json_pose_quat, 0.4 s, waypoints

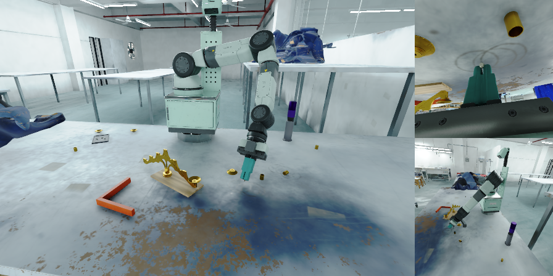R 433 268 33, 57 -24 -79, 39 92 0, 2. Camera 1032 231 401, -92 -14 -36, -15 99 0
{"arm": {"position": [0.433, 0.268, 0.033], "rotation": [0.320, 0.187, 0.927, -0.065], "gripper": 0.002}}

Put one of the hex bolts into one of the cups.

{"arm": {"position": [0.489, 0.169, 0.073], "rotation": [0.158, 0.346, 0.923, -0.061], "gripper": 0.006}}
